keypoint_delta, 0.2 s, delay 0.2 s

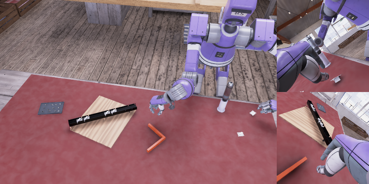R 96 987 842, 0 100 0, -90 0 44, 9, tips 15 30 124, 15 63 125, 6 44 74, -10 40 66. L 723 1015 883, -55 79 27, 71 62 -35, 6, tips 15 -32 125, 15 -63 126, 7 -44 74, -10 -40 66. Base. Camera 1082, 0 70 72, 100 1 0

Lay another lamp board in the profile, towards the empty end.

R500500500496500502504500498t500500500i500500500m500499500r500500500 L501514504503504498496498501t500500500i500499500m500500500r500500499 B500500500
